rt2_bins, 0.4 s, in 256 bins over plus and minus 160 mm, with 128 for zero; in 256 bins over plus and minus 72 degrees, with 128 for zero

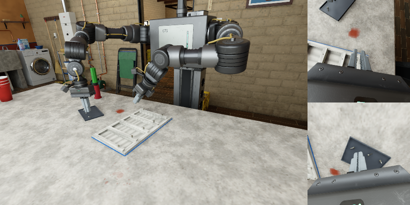R 604 -249 38, 0 11 -99, 32 -94 -10, 2. L 453 -47 73, 1 -61 -80, -100 0 -1, 11. Base. Camera 1031 457 388, -75 -52 -40, -56 83 -3

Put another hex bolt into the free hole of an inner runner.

0 116 139 133 136 113 191 255 158 81 155 102 129 128 229 128 128 128
